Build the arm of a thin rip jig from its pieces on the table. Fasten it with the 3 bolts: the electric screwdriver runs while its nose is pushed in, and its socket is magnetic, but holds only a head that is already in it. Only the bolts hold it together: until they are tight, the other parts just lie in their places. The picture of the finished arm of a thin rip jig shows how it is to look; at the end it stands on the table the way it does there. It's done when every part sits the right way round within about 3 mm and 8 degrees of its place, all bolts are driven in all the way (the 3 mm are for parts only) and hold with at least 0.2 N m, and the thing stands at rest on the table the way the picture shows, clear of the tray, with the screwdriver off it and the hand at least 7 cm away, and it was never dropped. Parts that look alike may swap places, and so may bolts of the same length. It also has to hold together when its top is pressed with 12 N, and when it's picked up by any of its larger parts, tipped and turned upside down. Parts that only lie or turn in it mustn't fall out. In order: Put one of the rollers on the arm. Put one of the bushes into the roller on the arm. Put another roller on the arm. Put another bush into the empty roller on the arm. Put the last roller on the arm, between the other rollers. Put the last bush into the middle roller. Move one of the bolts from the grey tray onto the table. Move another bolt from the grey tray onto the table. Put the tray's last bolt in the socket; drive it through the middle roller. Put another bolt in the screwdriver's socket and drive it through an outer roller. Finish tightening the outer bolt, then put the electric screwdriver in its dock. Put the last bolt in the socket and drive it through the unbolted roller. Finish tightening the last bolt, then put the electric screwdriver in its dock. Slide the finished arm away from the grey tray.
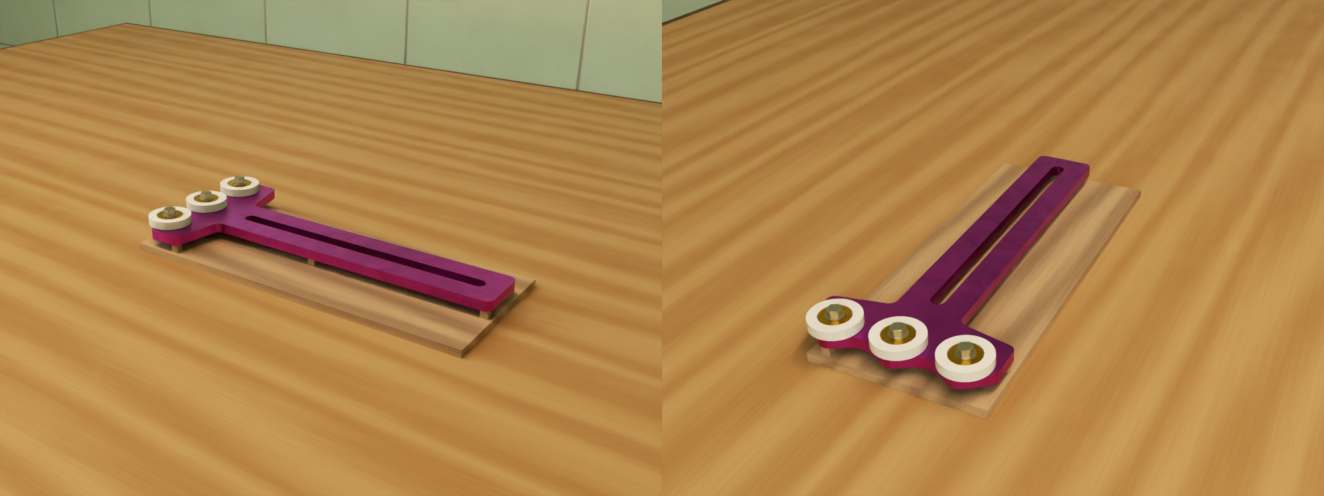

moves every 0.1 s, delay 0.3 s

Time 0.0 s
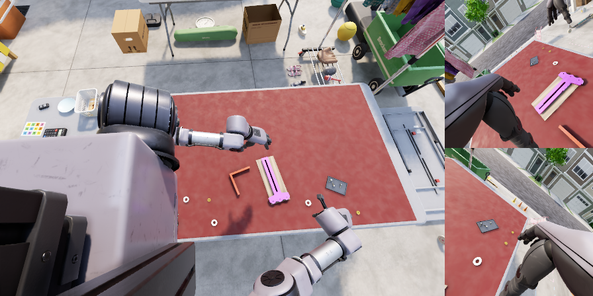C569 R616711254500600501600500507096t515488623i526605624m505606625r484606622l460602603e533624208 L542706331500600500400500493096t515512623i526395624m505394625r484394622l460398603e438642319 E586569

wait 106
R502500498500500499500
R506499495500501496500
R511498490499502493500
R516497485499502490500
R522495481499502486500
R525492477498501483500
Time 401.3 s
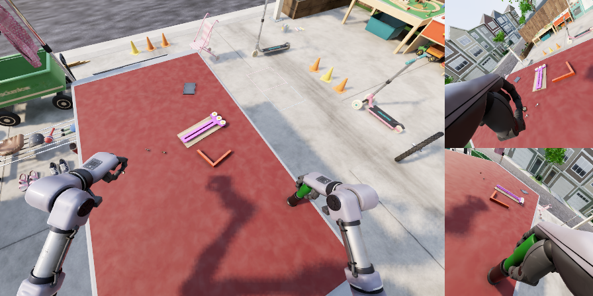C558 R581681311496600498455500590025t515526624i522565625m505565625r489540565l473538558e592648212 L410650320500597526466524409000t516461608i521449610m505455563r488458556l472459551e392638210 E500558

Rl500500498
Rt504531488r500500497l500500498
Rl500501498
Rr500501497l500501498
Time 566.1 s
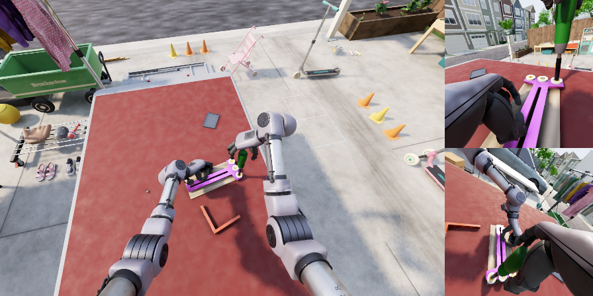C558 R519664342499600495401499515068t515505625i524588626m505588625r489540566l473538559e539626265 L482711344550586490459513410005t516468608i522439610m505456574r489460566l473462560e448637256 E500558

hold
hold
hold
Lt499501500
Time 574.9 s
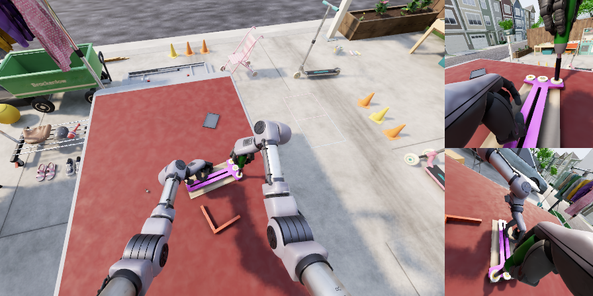C558 R518675343498600496401499515023t515526624i522564626m505565625r488543556l472540551e540627265 L482711344550586490459513410005t515468608i522439610m505456574r489460566l473462560e448637256 E500558

hold
hold
hold
hold
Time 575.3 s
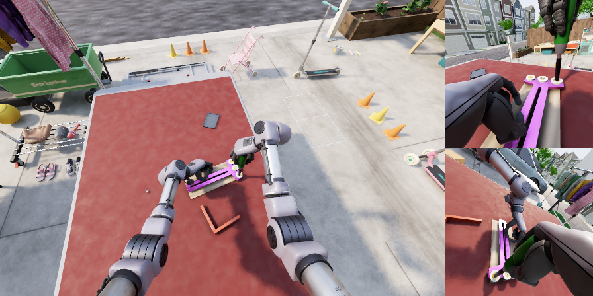C558 R518675343498600496401499515023t515526624i522564626m505565625r488543556l472540551e540627265 L482711344550586490459513410005t515468609i522439610m505456574r489460566l473462560e448637256 E500558

hold
Lt500500499
hold
Ri499482493
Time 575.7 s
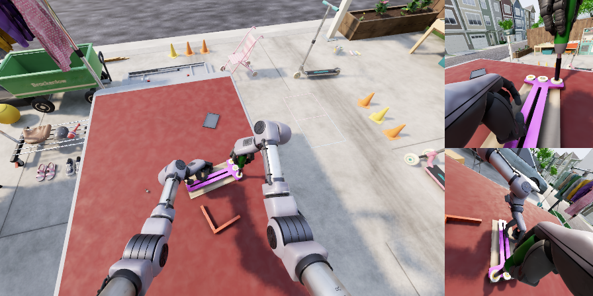C558 R518675343498600496401499515023t515526624i522564626m505565625r488543556l472540551e540627265 L482711344550586490459513410005t515468609i522439610m505456574r489460566l473462560e448637256 E500558

hold
hold
hold
hold
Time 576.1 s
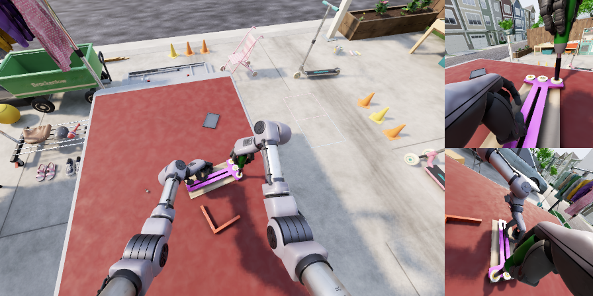C558 R518675343498600496401499515023t515526624i522564626m505565625r488543556l472540551e540627265 L482711344550586490459513410005t516468608i522439610m505456574r489460566l473462560e448637256 E500558

hold
hold
hold
hold
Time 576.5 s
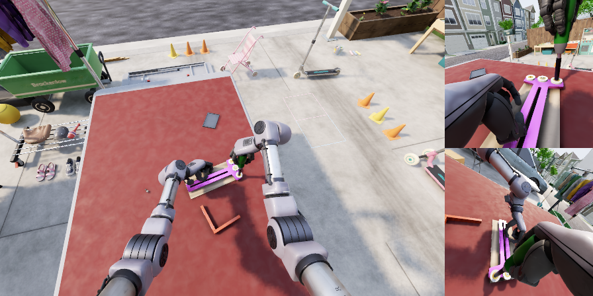C558 R518675343498600496401499515023t515526624i522564625m505565625r488543556l472540551e540627265 L482711344550586490459513410005t516468608i522439610m505456574r489460566l473462560e448637256 E500558

hold
hold
Rt505531488
hold
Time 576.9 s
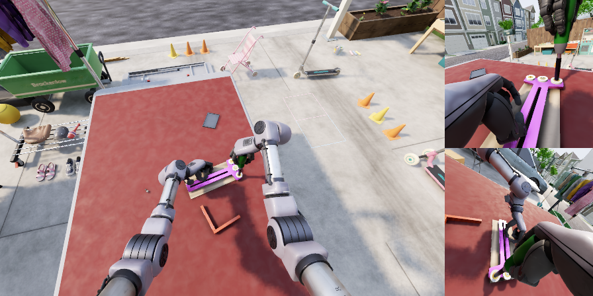C558 R518675343498600496401499515023t515526624i522564625m505565625r488543556l472540551e540627265 L482711344550586490459513410005t516468608i522439610m505456574r489460566l473462560e448637256 E500558

hold
hold
Rt503531488
hold
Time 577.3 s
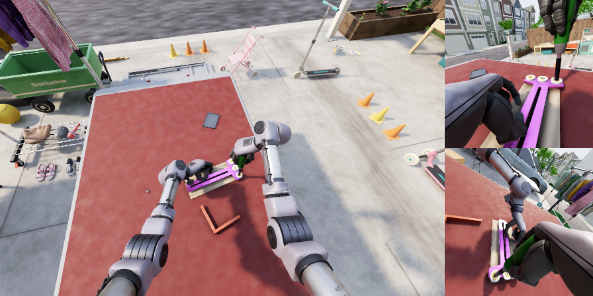C558 R518675343498600496401499515023t515526624i522564625m505564625r488543556l472540551e540627265 L482711344550586490459513410005t516468608i522439610m505456574r489460566l473462560e448637256 E500558

hold
hold
hold
hold
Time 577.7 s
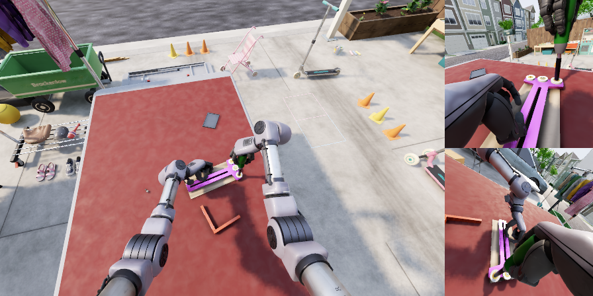C558 R518675343498600496401499515023t515526624i522564625m505564625r488543556l472540551e540627265 L482711344550586490459513410005t516468608i522439610m505456574r489460566l473462560e448637256 E500558

hold
hold
hold
hold
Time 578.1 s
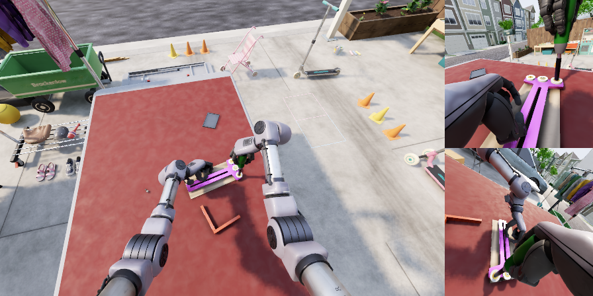C558 R518675343498600496401499515023t515526624i522564625m505564625r488543556l472540551e540627265 L482711344550586490459513410005t516468608i522439610m505456574r489460566l473462560e448637256 E500558

hold
hold
hold
hold
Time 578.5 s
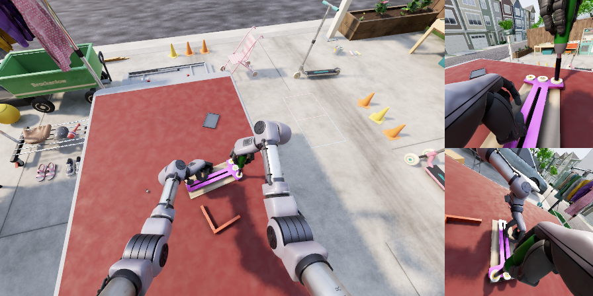C558 R518675343498600496401499515023t515526624i522564625m505564625r488543556l472540551e540627265 L482711344550586490459513410005t516468608i522439610m505456574r489460566l473462560e448637256 E500558

hold
hold
hold
hold
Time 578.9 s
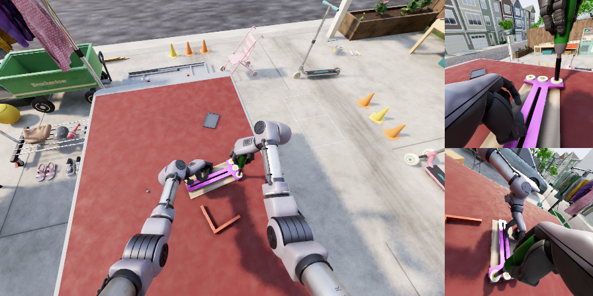C558 R518675343498600496401499515023t515526624i522564625m505564625r488543556l472540551e540627265 L482711344550586490459513410005t516468608i522439610m505456574r489460566l473462560e448637256 E500558

hold
hold
hold
hold
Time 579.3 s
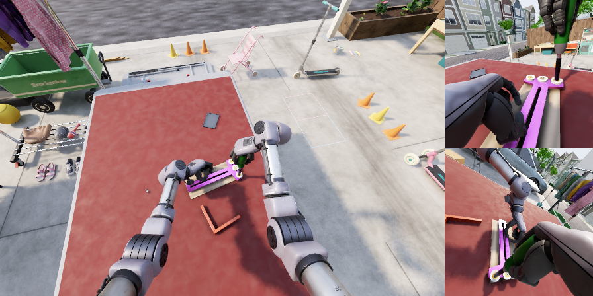C558 R518675343498600496401499515023t515526624i522564625m505564625r488543556l472540551e540627265 L482711344550586490459513410005t516468608i522439610m505456574r489460566l473462560e448637256 E500558

hold
hold
hold
hold
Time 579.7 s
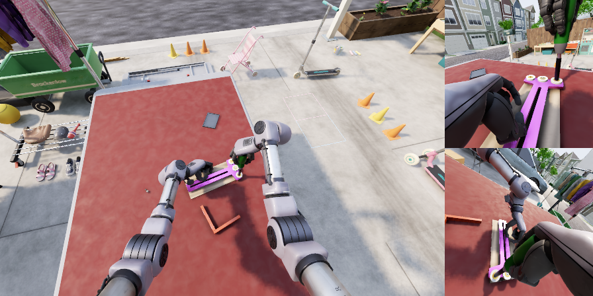C558 R518675343498600496401499515023t515526624i522564625m505564625r488543556l472540551e540627265 L482711344550586490459513410005t516468608i522439610m505456574r489460566l473462560e448637256 E500558

hold
hold
hold
Rm500483492
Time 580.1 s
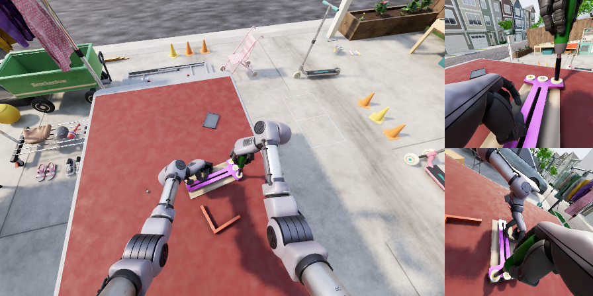C558 R518675343498600496401499515023t515526624i522564625m505564625r488543556l472540551e540627265 L482711344550586490459513410005t516468608i522439610m505456574r489460566l473462560e448637256 E500558

hold
Rt504531489
hold
hold
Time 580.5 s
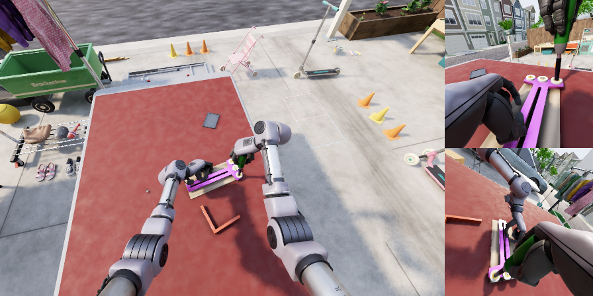C558 R518675343498600496401499515023t515526624i522564625m505564625r488543556l472540551e540627265 L482711344550586490459513410005t516468608i522439610m505456574r489460566l473462560e448637256 E500558

hold
hold
hold
hold
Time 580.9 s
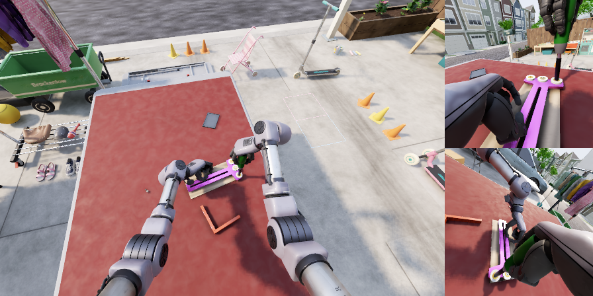C558 R518675343498600496401499515023t515526624i522564625m505564625r488543556l472540551e540627265 L482711344550586490459513410005t516468608i522439610m505456574r489460566l473462560e448637256 E500558

hold
hold
hold
hold
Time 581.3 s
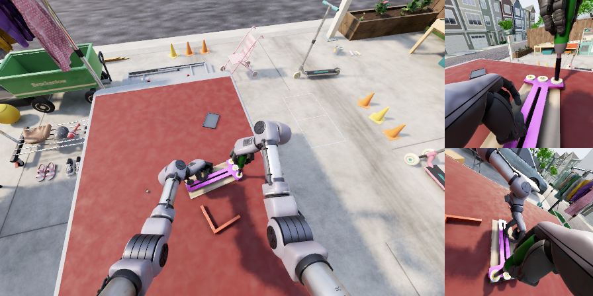C558 R518675343498600496401499515023t515526624i522564625m505564625r488543556l472540551e540627265 L482711344550586490459513410005t516468608i522439610m505456574r489460566l473462560e448637256 E500558

hold
hold
hold
hold
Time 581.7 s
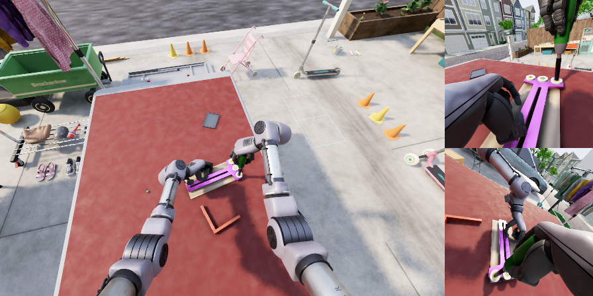C558 R518675343498600496401499515023t515526624i522564625m505564625r488543556l472540551e540627265 L482711344550586490459513410005t516468608i522439610m505456574r489460566l473462560e448637256 E500558

hold
hold
hold
hold
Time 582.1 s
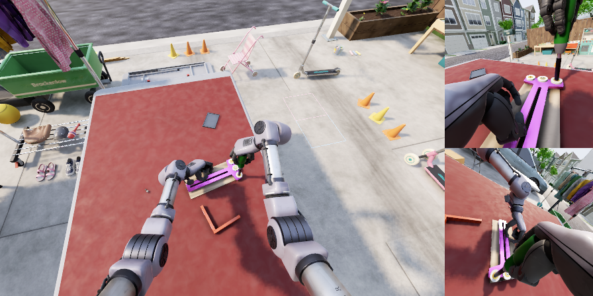C558 R518675343498600496401499515023t515526624i522564625m505564625r488543556l472540551e540627265 L482711344550586490459513410005t516468608i522439610m505456574r489460566l473462560e448637256 E500558

Rt503531489
hold
hold
hold
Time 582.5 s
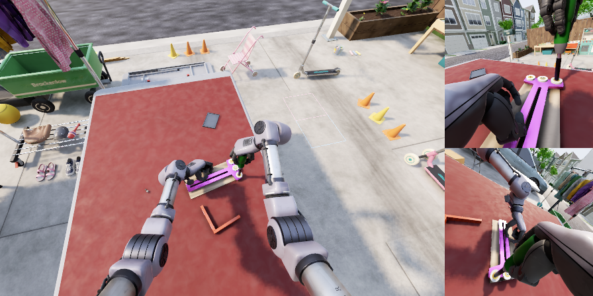C558 R518675343498600496401499515023t515526624i522564625m505564625r488543556l472540551e540627265 L482711344550586490459513410005t516468608i522439610m505456574r489460566l473462560e448637256 E500558

hold
hold
hold
hold
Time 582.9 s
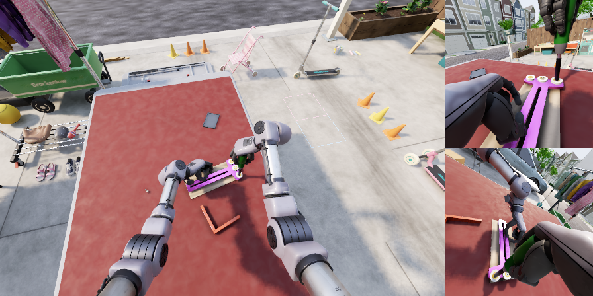C558 R518675343498600496401499515023t515526624i522564625m505564625r488543556l472540551e540627265 L482711344550586490459513410005t516468608i522439610m505456574r489460566l473462560e448637256 E500558

Rt503527492i499485495m500486494
Rt501512497i500494498m500494498
Rt500500499i500501500m500500501
Rt500501500i500499500m500499500
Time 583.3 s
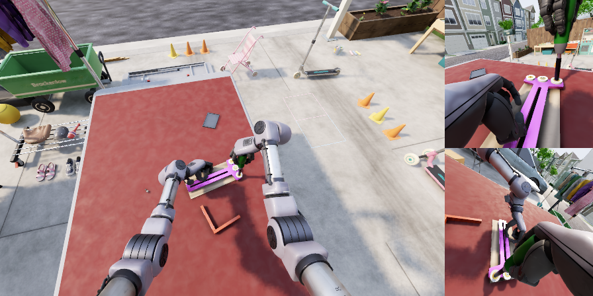C558 R518675343498600496401499515024t515526624i522564625m505564625r488543556l472540551e540627265 L482711344550586490459513410005t516468608i522439610m505456574r489460566l473462560e448637256 E500558

Rt500502500i500499500r500498505l500498504
Rt501509499i500495499m500496498r500497510l501498508
Rt502517497i499492498m500492497r500499506l500499505 L500501500
Rt502522494i499489497m500490496r500501499l500501499
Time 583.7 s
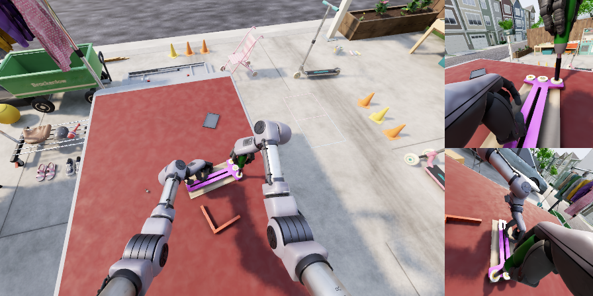C558 R518675343498600496401499515027t515524624i522566626m505566626r488543556l472540551e540627265 L482711344550586490459513410005t516468608i522439610m505456574r489460566l473462560e448637256 E500558

Rt502520495i499490497r500500497l500500498 L500501500t500500501
Rt501517496i499491497m500491497r500500497l500500498
Rt501515496i499492497m500492497r500501497l500501498 L500502499
Rt501513497i499493498m500493498r500501497l500501498
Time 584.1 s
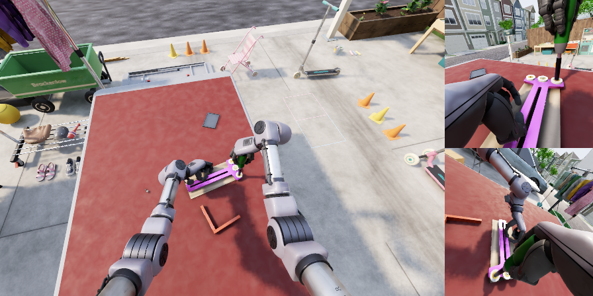C558 R518675343498600496401499515024t515526625i522565626m505565626r488541561l473539556e540627265 L482711344550586490459513410005t516468608i522439610m505456574r489460566l473462560e448637256 E500558

Rr500501497l500501498
Rr500501498l500501498 L501503499t499501501
Rt501512497 Lt498501501
Ri499494498l500500498
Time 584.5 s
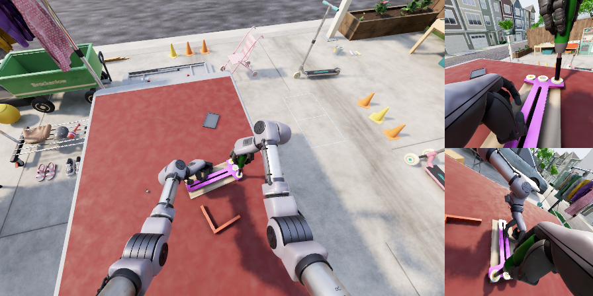C558 R518675343499600496401499515025t515526625i522565625m505565626r488542558l472539553e539627265 L481711344550586490459513410004t516467608i522439610m505456574r489460566l473462560e448637256 E500558

Rm500494497l500500499
hold
Rt501515496i499493498m500493497 Lt497501501
Rt501518495i499491498m500491497
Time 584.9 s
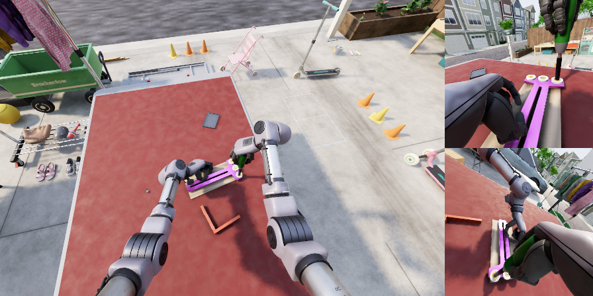C558 R518675343499600496401499515025t515525625i522565625m505565626r488543556l472540551e539627265 L481711344550586490459513410005t517468608i522439610m505456574r489460566l473462560e448637256 E500558

Rt501520495i499490498m500490497 Lt497501502
Ri499490497 Lt497500502
Rt501518495
Rt501515496i499492498m500492497
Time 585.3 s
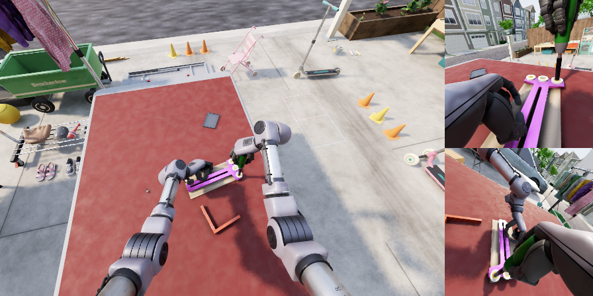C558 R518675343499600496401499515025t515526624i522565626m505565625r488543556l472540551e539627265 L482711344550586490459513410005t516468608i522439610m505456574r489460566l473462560e448637256 E500558

Rt501513497i500494498m500494498 Lt496500501
Rt501512497
hold
Rt501513497m500493498
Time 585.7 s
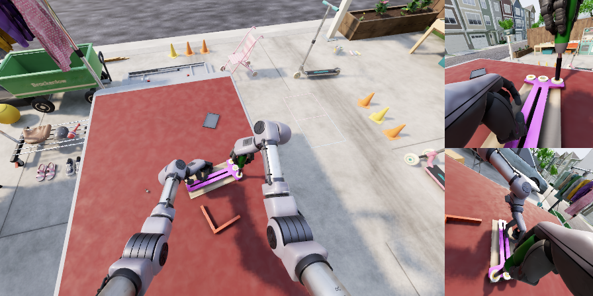C558 R518675343499600496401499515025t515526625i522565626m505565626r488543556l472540551e539627265 L482711344550586490459513410005t516468608i522439610m505456574r489460566l473462560e448637256 E500558

Rt502523493i499488497m500489496r500500501l500500501
Rt504533488i499483495m500484493
Rt504534487i499483494m500483492 Lt496501502
Rr500500499
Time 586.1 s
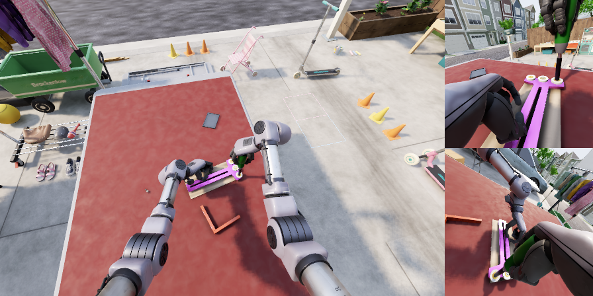C558 R518675343499600496401499515025t515526625i522565625m505565626r488543556l472540551e539627265 L482711344550586490459513410004t516467608i522439610m505456574r489460566l473462560e448637256 E500558

Ri499483494l500500499
hold
hold
hold
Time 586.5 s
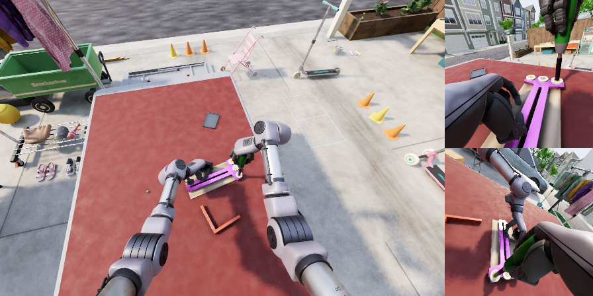C558 R518675343499600496401499515023t515526624i522564625m505565625r488543556l472540552e539627265 L482711344550586490459513410004t516468609i522439610m505456574r489460566l473462560e448637256 E500558

hold
hold
hold
hold
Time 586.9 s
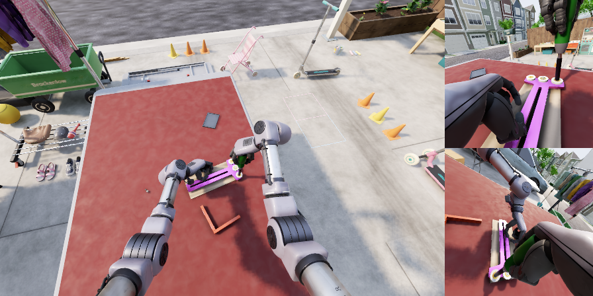C558 R518675343499600496401499515023t515526624i522564625m505565625r488543556l472540551e539627265 L482711344550586490459513410004t515468609i522439610m505456574r489460566l473462560e448637256 E500558

Lt497501501
Rm500484493
hold
hold
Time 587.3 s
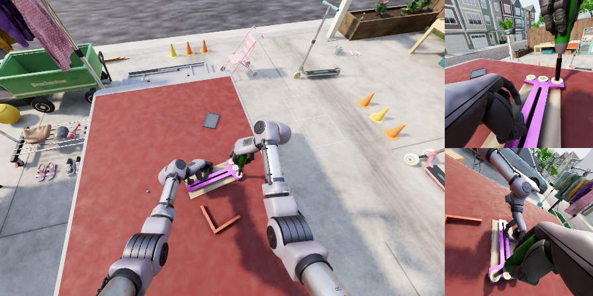C558 R518675343499600496401499515023t515526624i522564625m505565625r488543556l472540551e539627265 L482711344550586490459513410004t515468609i522439610m505456574r489460566l473462560e448637256 E500558

hold
hold
hold
hold
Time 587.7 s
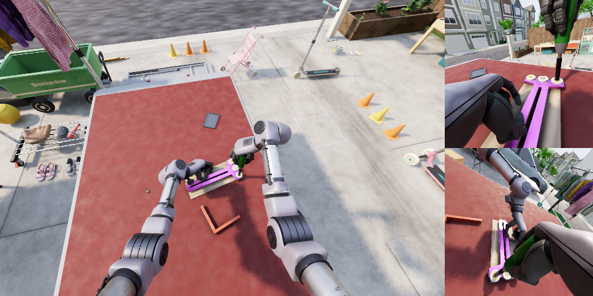C558 R518675343499600496401499515023t515526624i522564625m505565625r488543556l472540551e539627265 L482711344550586490459513410005t516468608i522439610m505456574r489460566l473462560e448637256 E500558

hold
hold
hold
hold
